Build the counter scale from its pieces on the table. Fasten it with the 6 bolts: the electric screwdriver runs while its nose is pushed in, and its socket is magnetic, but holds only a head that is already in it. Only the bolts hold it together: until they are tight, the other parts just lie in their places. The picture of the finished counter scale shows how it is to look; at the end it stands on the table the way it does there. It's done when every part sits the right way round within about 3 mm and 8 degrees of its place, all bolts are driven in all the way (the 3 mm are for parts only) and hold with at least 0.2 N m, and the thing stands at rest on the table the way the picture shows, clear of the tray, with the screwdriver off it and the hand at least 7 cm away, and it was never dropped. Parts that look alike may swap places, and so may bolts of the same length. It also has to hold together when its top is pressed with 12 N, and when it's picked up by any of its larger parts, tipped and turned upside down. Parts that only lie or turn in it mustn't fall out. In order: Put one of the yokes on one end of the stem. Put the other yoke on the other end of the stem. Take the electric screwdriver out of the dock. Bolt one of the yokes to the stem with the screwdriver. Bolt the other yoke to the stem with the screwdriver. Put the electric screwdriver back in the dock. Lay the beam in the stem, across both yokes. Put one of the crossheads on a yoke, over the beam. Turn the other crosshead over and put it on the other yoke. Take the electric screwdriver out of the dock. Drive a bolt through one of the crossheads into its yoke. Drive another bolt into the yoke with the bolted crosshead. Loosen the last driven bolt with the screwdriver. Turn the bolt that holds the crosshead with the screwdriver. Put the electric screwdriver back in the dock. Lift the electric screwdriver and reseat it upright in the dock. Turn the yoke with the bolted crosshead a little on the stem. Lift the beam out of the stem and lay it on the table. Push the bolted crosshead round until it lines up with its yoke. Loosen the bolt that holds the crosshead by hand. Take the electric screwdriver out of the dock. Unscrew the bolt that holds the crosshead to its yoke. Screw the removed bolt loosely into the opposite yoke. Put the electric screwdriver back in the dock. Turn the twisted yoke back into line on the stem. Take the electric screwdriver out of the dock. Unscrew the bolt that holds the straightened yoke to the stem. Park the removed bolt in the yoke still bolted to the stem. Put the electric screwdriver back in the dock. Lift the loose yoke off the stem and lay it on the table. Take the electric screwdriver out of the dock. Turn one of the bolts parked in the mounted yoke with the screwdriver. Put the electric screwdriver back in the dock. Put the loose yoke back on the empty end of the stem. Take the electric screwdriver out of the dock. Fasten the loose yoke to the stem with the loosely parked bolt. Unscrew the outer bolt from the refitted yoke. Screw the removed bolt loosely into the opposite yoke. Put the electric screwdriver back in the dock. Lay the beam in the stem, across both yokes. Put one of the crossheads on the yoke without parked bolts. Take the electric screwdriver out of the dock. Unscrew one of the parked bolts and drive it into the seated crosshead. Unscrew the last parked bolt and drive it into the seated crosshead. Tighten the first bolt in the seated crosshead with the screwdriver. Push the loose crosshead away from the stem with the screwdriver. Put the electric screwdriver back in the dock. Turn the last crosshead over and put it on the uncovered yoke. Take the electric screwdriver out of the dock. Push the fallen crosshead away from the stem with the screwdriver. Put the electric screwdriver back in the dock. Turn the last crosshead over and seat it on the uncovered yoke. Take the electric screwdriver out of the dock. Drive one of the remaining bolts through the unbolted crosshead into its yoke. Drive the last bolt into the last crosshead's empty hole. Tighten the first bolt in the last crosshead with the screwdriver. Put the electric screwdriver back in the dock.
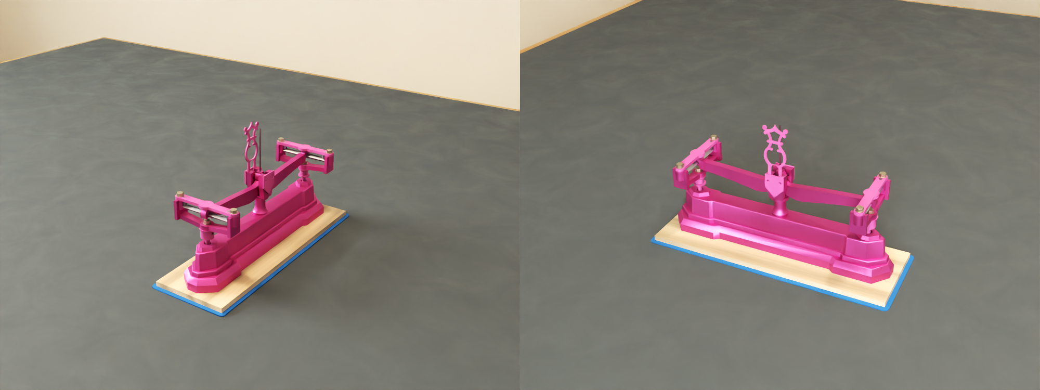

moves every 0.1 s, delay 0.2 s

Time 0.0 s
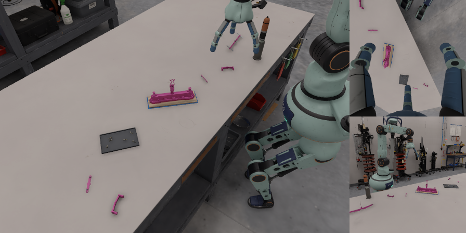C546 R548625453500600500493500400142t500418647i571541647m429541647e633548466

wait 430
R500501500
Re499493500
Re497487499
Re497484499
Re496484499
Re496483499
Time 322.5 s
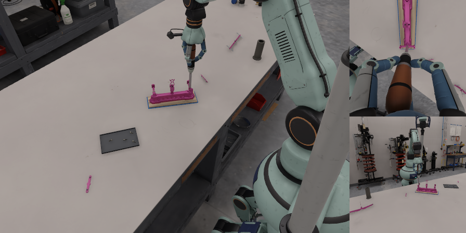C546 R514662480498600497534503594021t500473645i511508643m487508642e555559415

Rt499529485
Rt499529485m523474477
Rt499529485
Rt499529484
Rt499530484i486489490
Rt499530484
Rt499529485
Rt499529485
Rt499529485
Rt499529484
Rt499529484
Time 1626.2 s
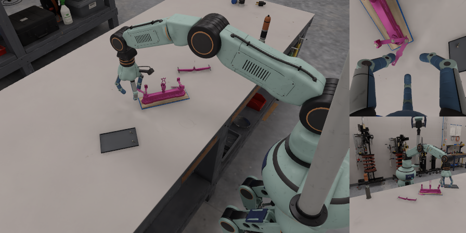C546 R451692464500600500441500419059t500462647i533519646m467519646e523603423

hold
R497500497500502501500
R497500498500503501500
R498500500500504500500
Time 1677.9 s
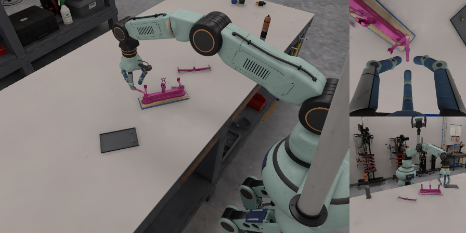C546 R453687471500600500412500453031t500476647i520512646m480512646e525603426

R500505500
R500506501
R500506501
R500505500
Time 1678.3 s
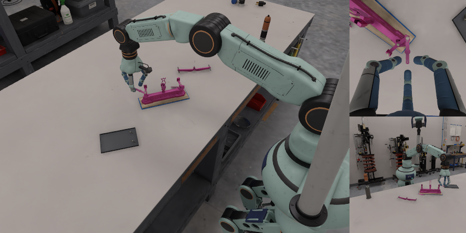C546 R453689471501600500412500453031t500476647i520512646m480512646e525604427

R500505499
R500505500
R500504500
hold
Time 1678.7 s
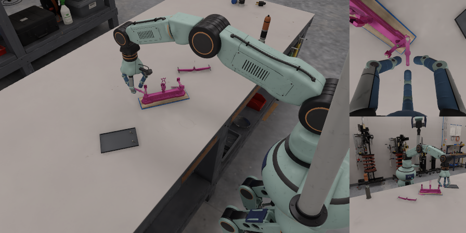C546 R453691471500600500412500453031t500476647i520512646m480512646e524605427

hold
hold
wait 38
R501500501500502501500
R501500501500503501500
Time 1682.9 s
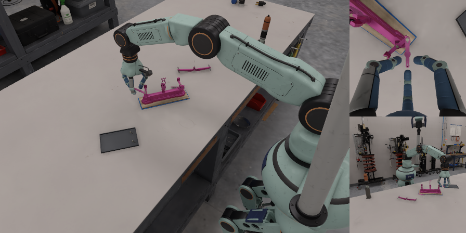C546 R453692471500600500412500453031t500476647i520512646m480512646e524606427

R501500502500504500500
R501500502500505500500
R502500502500505500500
R502500502500505500500
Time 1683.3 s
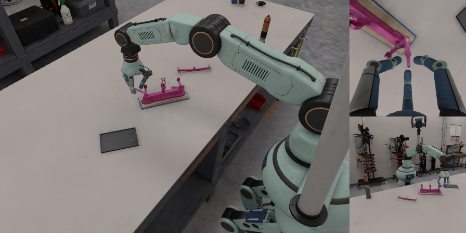C546 R454692471500600500409500458031t500476647i520512646m480512646e525605427

R501500502500505500500
R500500502500505500500
R500500501500504500500
hold
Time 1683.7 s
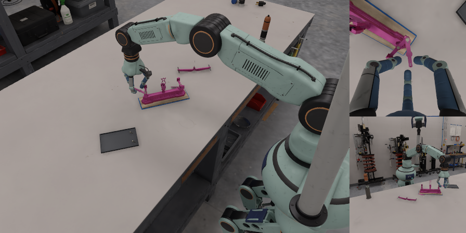C546 R454692472500600500406500466031t500476647i520512646m480512646e525605428

hold
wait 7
R501500501500501500500
hold
R501500501500501500500
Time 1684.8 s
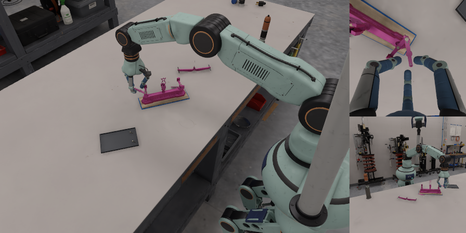C546 R454692472500600500405500468031t500476647i520512646m480512646e525605428

R500500500500502500500
R500500500
hold
hold
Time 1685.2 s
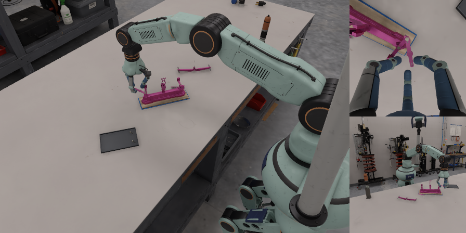C546 R455692473500600500405500470031t500476647i520512646m480512646e525605428

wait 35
R500500501500501500500
hold
R501500501500501500500
R501500501500502500500
hold
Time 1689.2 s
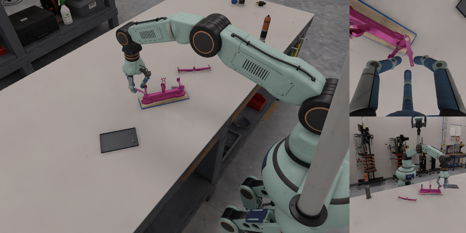C546 R455692473500600500404500471031t500476647i520512646m480512646e525605428

hold
hold
hold
hold
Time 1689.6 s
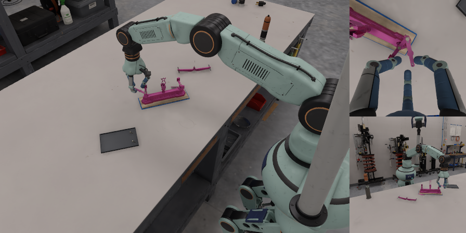C546 R455692473500600500404500472032t500476647i521512647m480512646e525605428

hold
hold
hold
hold
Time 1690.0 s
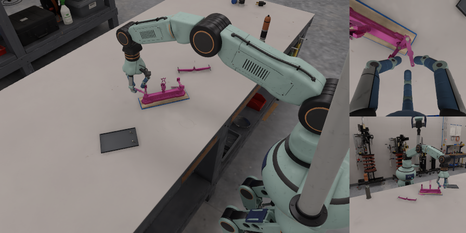C546 R455692473500600500404500472032t500476647i521512647m480512646e525605428

hold
hold
hold
hold
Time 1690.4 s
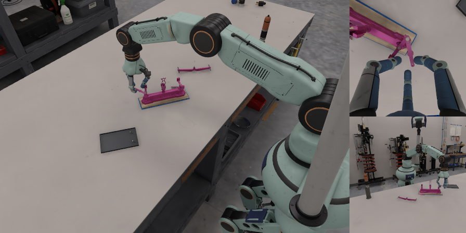C546 R455692473500600500404500472032t500476647i521512647m480512646e525605428

hold
hold
hold
hold
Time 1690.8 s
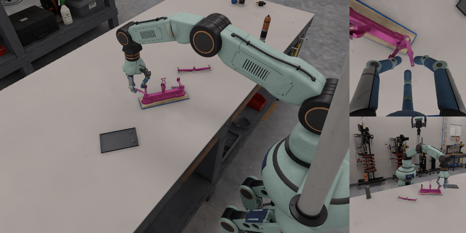C546 R455692473500600500404500472032t500476647i521512647m480512646e525605428

hold
hold
hold
hold
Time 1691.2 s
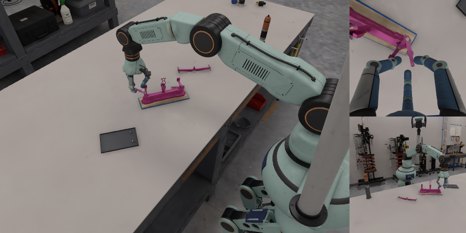C546 R455692473500600500404500472032t500476647i521512647m480512646e525605428

hold
hold
hold
hold
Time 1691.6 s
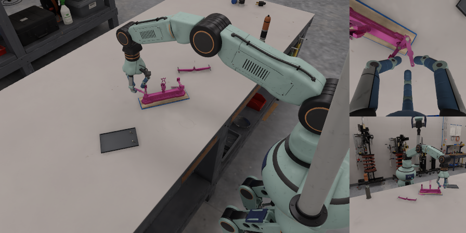C546 R455692473500600500404500472032t500476647i521512647m480512646e525605428

hold
hold
hold
hold
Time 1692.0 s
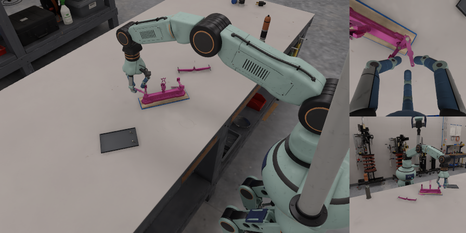C546 R455692473500600500404500472032t500476647i521512647m480512646e525605428

hold
hold
hold
hold
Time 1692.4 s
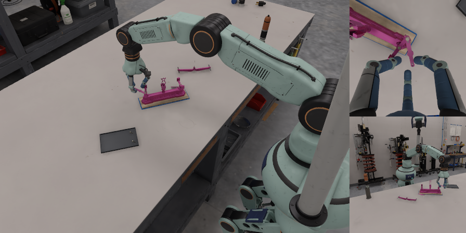C546 R455692473500600500404500472032t500476647i521512647m480512646e525605428

hold
hold
hold
hold
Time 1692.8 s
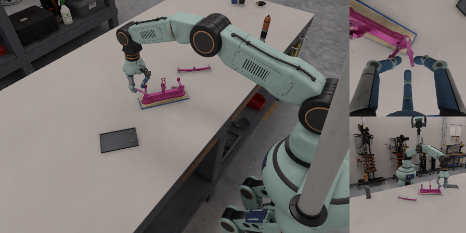C546 R455692473500600500404500472032t500476647i521512647m480512646e525605428

hold
R500500500500501500500
hold
R501500501500501500500
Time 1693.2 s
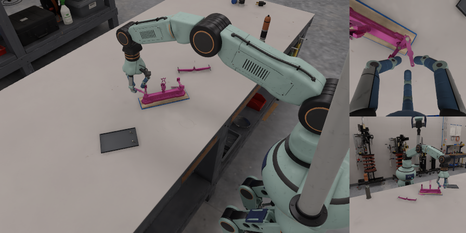C546 R455692473500600500404500473032t500476647i521512647m480512646e525605428

R501500501500502500500
hold
R501500500
hold
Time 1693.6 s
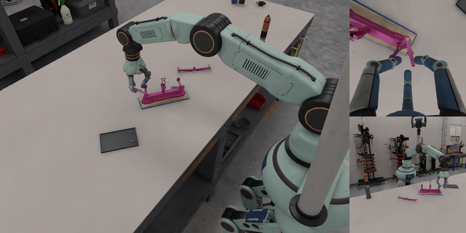C546 R455692474500600500403500475032t500476647i521512647m480512646e525605428

hold
hold
hold
hold
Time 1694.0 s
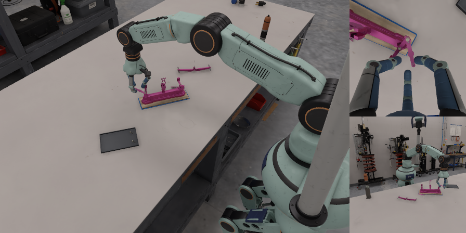C546 R455692474500600500403500475032t500476647i521512647m480512646e526604428

hold
hold
hold
hold
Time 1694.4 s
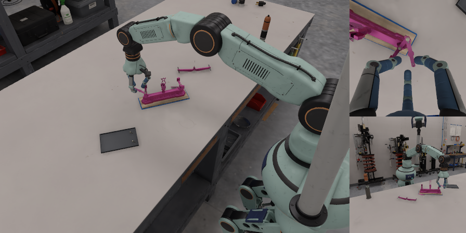C546 R455692474500600500403500475032t500476647i521512647m480512646e526604428

Ri499499500
hold
hold
Ri499498499
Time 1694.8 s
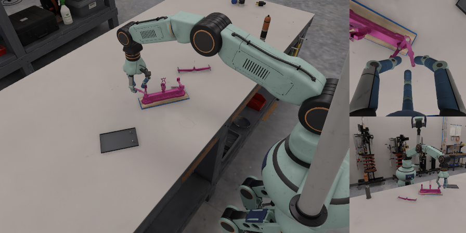C546 R455692474500600500403500475032t500476647i521512647m480512646e526604428

hold
hold
hold
hold
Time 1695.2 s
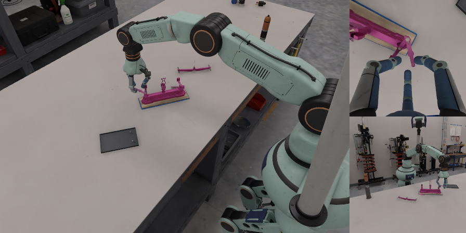C546 R455692473500600500403500475032t500476647i521512647m480512646e526604428

hold
hold
hold
hold
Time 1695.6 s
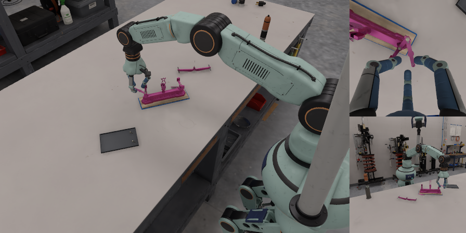C546 R455692473500600500403500475032t500476647i521512646m480512646e526604428

hold
hold
hold
hold
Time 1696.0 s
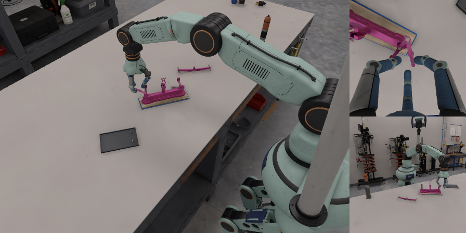C546 R455692474500600500403500475032t500476647i521512646m480512646e526604428

hold
hold
hold
hold
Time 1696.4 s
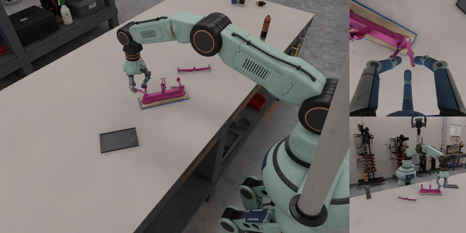C546 R455692474500600500403500475032t500476647i521512646m480512646e526604428

hold
Ri500499500
hold
hold
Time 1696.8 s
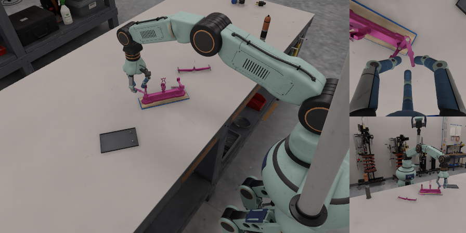C546 R455692474500600500403500475032t500476647i521512646m480512646e526604428

hold
hold
R500500500500501500500i499498500
hold
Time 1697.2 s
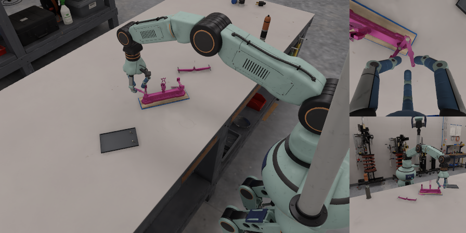C546 R455692474500600500403500475032t500476647i521512647m480512646e526604428

R501500501500501500500
R501500501500502500500
hold
hold
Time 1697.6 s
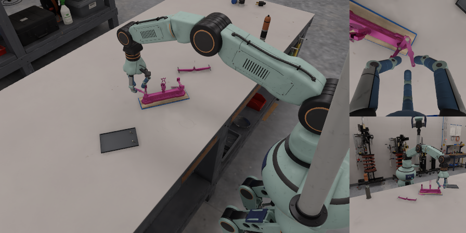C546 R455692474500600500403500477032t500476647i521512647m480512646e526604428

hold
Ri498499499
hold
hold
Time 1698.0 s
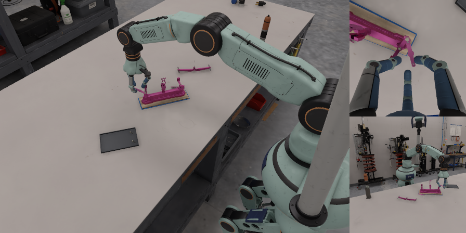C546 R455692474500600500403500478032t500476647i521512647m480512646e526604428

hold
Ri498498499
hold
hold
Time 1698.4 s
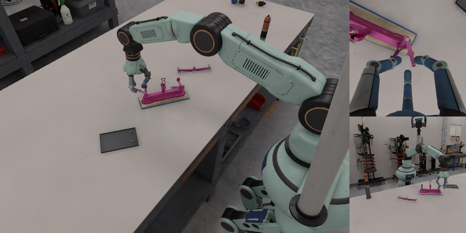C546 R456692474500600500403500478032t500476647i521512647m480512646e526604428

hold
hold
hold
Ri498498498
